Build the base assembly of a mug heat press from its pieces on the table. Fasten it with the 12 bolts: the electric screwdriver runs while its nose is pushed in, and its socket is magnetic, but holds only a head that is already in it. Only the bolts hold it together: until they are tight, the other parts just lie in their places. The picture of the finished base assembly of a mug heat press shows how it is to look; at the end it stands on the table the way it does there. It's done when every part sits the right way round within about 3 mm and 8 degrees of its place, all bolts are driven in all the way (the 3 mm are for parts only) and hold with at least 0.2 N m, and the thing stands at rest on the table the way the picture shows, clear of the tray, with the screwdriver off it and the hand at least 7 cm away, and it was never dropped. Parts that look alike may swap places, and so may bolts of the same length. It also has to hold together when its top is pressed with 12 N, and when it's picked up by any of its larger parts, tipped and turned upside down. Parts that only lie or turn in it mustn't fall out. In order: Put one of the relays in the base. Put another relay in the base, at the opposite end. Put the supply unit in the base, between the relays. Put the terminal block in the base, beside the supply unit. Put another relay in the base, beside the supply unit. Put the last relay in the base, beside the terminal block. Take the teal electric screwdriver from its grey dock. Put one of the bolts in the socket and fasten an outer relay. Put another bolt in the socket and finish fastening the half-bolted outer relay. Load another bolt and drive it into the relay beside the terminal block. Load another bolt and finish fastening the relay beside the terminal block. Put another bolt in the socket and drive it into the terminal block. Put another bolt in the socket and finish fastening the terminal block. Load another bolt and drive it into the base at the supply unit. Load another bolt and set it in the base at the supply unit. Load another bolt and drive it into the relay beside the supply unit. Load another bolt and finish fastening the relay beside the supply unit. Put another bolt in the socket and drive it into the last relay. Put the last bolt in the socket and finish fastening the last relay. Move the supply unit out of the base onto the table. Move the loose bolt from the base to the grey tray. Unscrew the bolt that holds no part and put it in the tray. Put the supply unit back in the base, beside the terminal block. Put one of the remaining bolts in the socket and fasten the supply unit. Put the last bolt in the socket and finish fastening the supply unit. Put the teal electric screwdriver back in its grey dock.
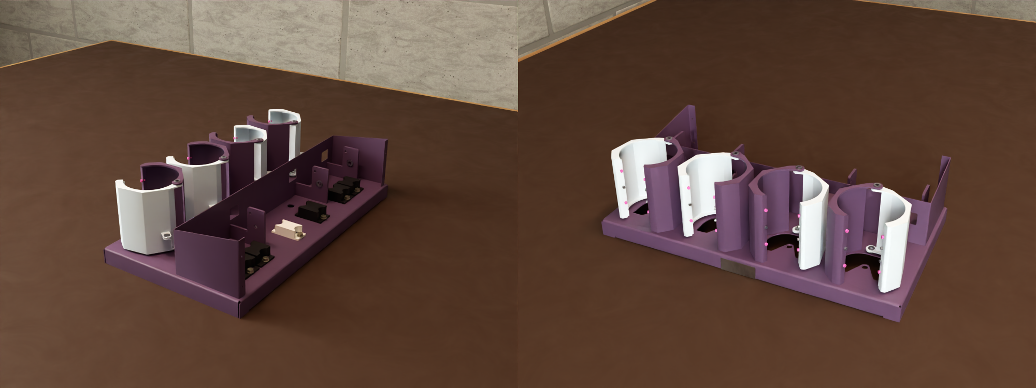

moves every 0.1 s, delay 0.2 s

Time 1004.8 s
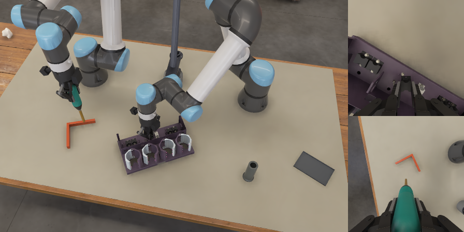C554 R407733441502600500527499596036 L474804443500600500562500578019

R503497500498507495500 L499495500
R506494500497515490500 L499489501
R509492501496525484500 L500482500
R512490502497532479500 L500475500
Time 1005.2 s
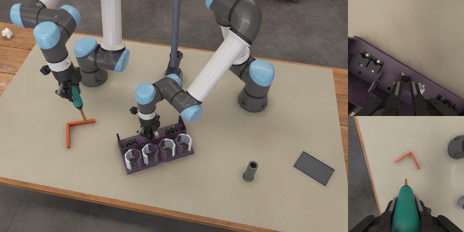C554 R408732441507600498534499594036 L474802443500600500562500578019

R513489503499534476500 L499466500500502501500
R512488503501534474500 L498460501500505503500
R512488503504533473500 L494457504498513511500
R513488503506532471500 L489458508496522520500
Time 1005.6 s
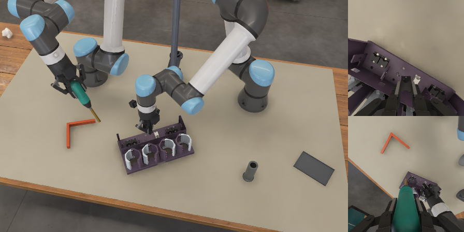C554 R413728442534593485571485568036 L474790443498600499564502577019

R513488502509530470500 L486463510492528525500
R513488502511528468500 L485467511489530528500
R513488502513525468500 L485469513485530528500
R512488502515523468500 L485469513482530529500
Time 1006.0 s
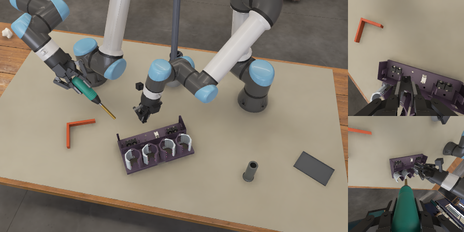C554 R419723443560575471580446527036 L469773447468595496582529550019

R510490502514518471500 L484469513479528529500
R507492502512513476500 L485470513476525529500
R505494502509508482500 L485469513473522529500
R504496501506505489500 L484469512471520529500
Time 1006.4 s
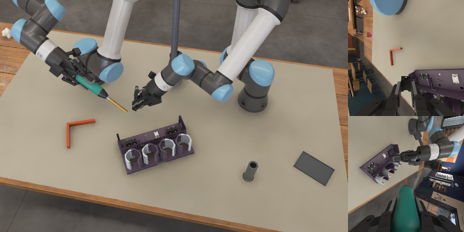C554 R423719444577551462551415491036 L462759452431572494572570500019

R502498500503502494500 L484469512469517528500
L485468513467514528500
L486468513466510529500
L486469513465506529500
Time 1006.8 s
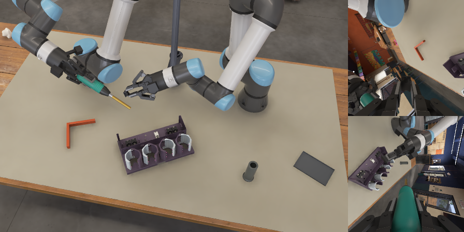C554 R425717444581542460538409481036 L456745458407535492534579449019

L486470513465502529500
L486470513466499528500
L484473511471497524500
L481476508477496520500
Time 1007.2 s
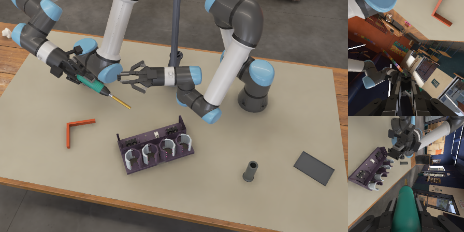C554 R425717444581542460538409481036 L451731464401491491503549413019

L477481504485497514500
L475485501492498508500
L474488499496499504500
L475490498
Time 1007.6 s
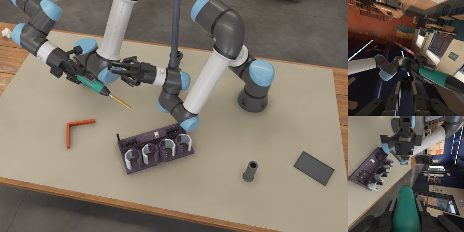C554 R425718444582542460538409481036 L442720467407465493499521402019

L479492498
L486495498
L493498499
L497500500
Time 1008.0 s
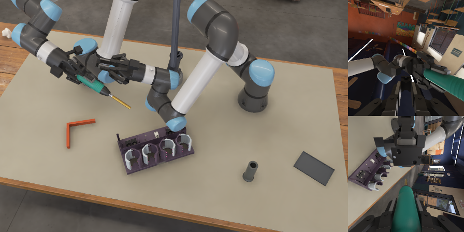C554 R425717444582542460538409481036 L432716466408462494499518402019

hold
hold
hold
hold
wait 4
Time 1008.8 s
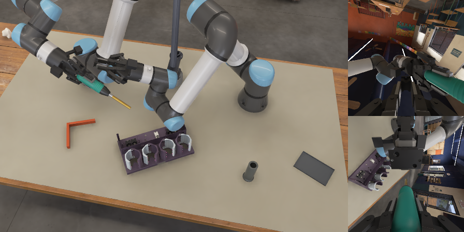C554 R425717444582542460538409481036 L431716466408463494499519402019

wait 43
R498501499497498504500 L507503501
R494503498494494511500 L517507502
R489506496489489520500 L525512502501500499500
R485509494485484528500 L530516502503501498500
R482510493484479531500 L530523502509502492500
R481510492485477532500 L525530503517505483500
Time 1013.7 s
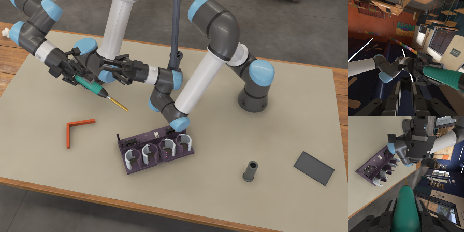C554 R422719443577552464553416494036 L438719467407463493499520402019

R481511492487474532500 L517536501525505476500
R481510493489472531500 L510540501531503471500
R480509493491470529500 L507542502533500469500
R480509493494468528500 L508543502533496467500
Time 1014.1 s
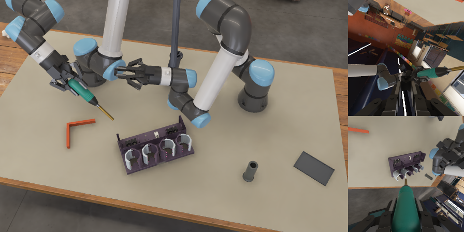C554 R414724440557578474581452534036 L448731467401485492501542409019

R481509493497467527500 L509542501533492467500
R481509494499466525500 L509541502531488467500
R482508494501468522500 L509541503529484466500
R485506495503473518500 L510540503527481466500
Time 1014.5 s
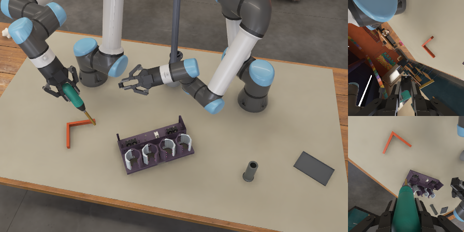C554 R406729437530594487567488573036 L451749468406533493530574440019

R489504496503480513500 L511540502525478467500
R493503498502486509500 L511539502522476467500
R496501499501492505500 L511538502518474467500
R498500499501497502500 L511537503515472467500
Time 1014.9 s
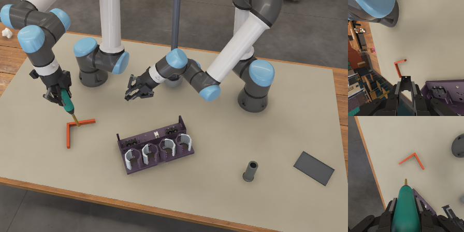C554 R399732435507600498534499594036 L455768469434575495575565486019

L510537503511474470500
L508536502507477474500
L506534501504482480500
L504531501502489487500
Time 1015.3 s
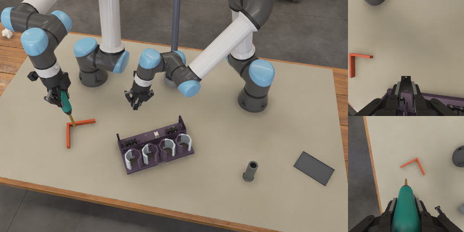C554 R398733435502600500527499596036 L459785470477597498592522532019

L502530500501495494500
L501529500500498498500
L501525500
L500518501
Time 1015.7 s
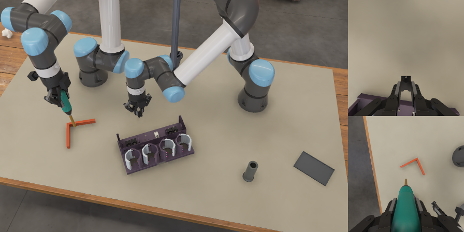C554 R398733435503600500527499596036 L461799470499600500587501550019

L500511501
hold
hold
hold
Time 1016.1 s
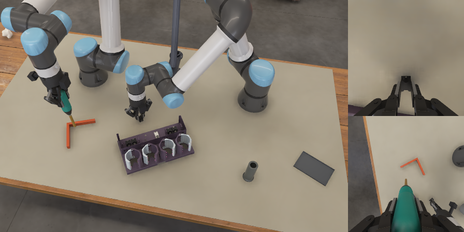C554 R398733435503600500527499596036 L461807470499600500586501550019

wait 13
L500501500
L500502499
L500503499
hold
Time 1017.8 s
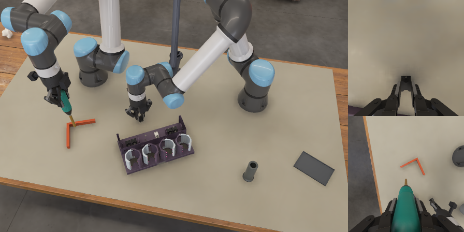C554 R398733435503600500527499596036 L461807470499600500587501550019

L500502500
hold
L500501500
hold
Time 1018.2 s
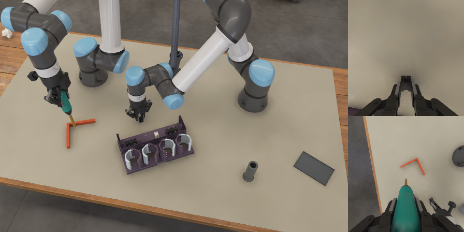C554 R398733435503600500527499596036 L461808470499600500587501550019

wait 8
L500501500500500500514
L500501500500500500509
hold
hold
hold
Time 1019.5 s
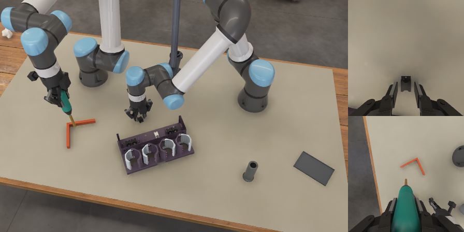C554 R398733435503600500527499596036 L461809470499600500587501550033

hold
hold
hold
hold
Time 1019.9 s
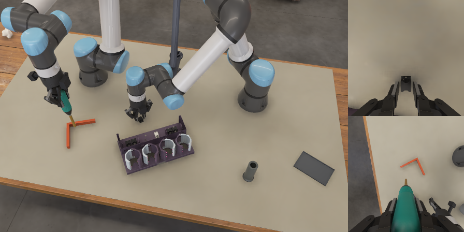C554 R398733435503600500527499596036 L461809470499600500587501550029

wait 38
L500499500
L500491500
L500482500
L500474500
L500468500500500500484
L500461496500499499500
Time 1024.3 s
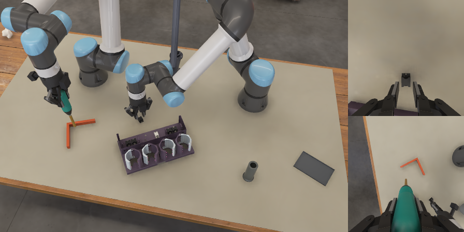C554 R398733435503600500527499596036 L461803470499600499587501550029

L502458490499498498500
L507467476497495497500
L511482461495491495500
L513495452493490493500
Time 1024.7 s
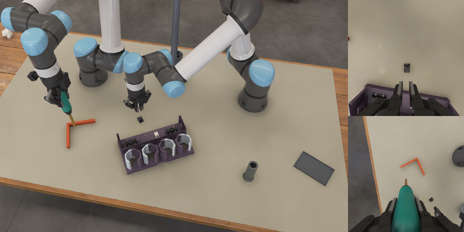C554 R398733435503600500527499596036 L462787467500600498585501552013

L513500451493490493500
L513506457493491494500
L510511465493492495500
L507518476493495495500
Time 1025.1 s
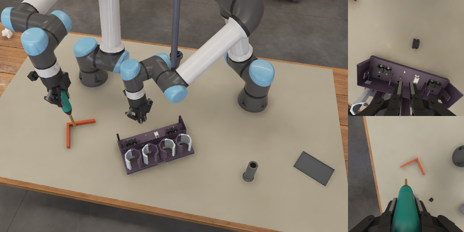C554 R398733435503600500527499596036 L467784447510599490577499564013

L504525487494497495500
L501527495494499496500
L500527499495500496500
L499522501497500497500
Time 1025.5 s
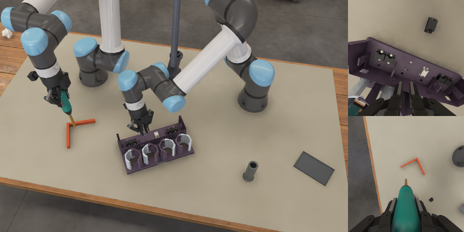C554 R398733435503600500527499596036 L470793438518597482572500569013

L499515500498500499500
L500507500
L500503500499500500500
hold
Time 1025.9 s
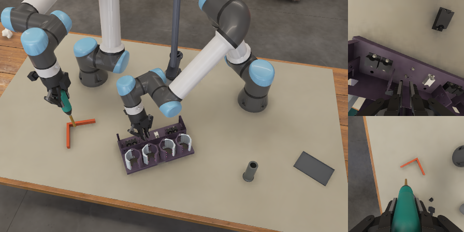C554 R398733435503600500527499596036 L470801438521595478572500569013

hold
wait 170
L499494501
L496484503
L494477505500501500500
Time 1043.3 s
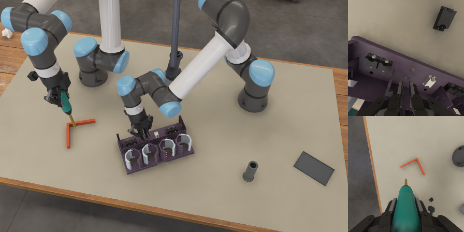C554 R398733435503600500527499596036 L470801438521595477572501569013

L494474507500503499503
L495476506501512496503
L496482503502524493496
L499489501502534490500
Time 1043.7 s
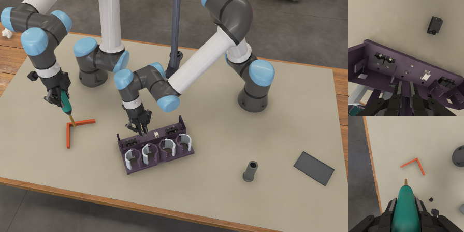C554 R398733435503600500527499596036 L468793440521595477574500568015

L500493500502540488500
L501496499502542486500
L501497499502542485500
L501497499502542484500
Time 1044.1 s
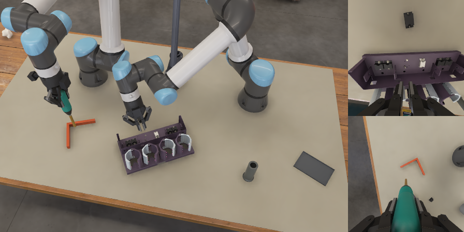C554 R398733435503600500527499596036 L467787441521593470595487527011

L501496499502541483500
L501496499501540481500
L501496500501540480500
L501496500502539479500
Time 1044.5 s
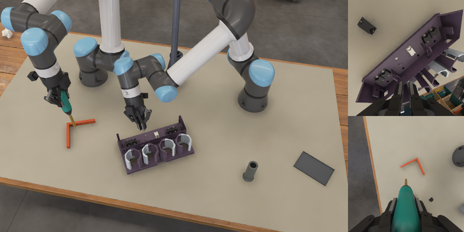C554 R398733435503600500527499596036 L467785441520589459587464466011

L501496499501539478500
L501496499501538477500
L501496500501537476500
L500496499501537475500
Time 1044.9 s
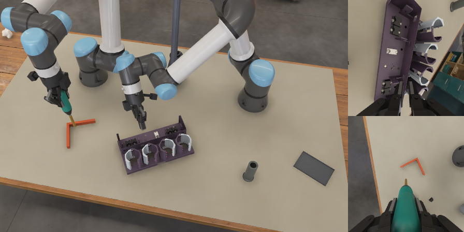C554 R398733435503600500527499596036 L468783440520583448538445426011

L501497499501536473500
L501497499501535472500
L500496500501534472500
L501496500501534471500
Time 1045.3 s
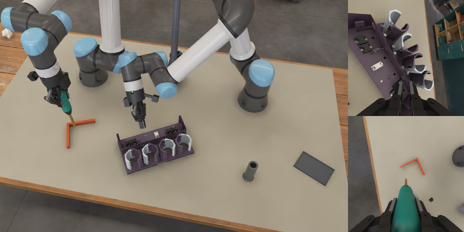C554 R398733435503600500527499596036 L468782440519577439472445422011

L501497499500533470500
L501500499500531470500
L501505500500527472500
L501514500500520479500
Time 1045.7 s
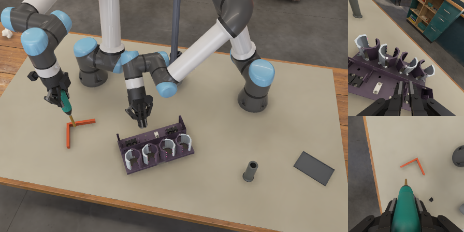C554 R398733435503600500527499596036 L468780440517570430418471450011

L500525500500511488500
L500529499
L501526500499501499500
L501521500
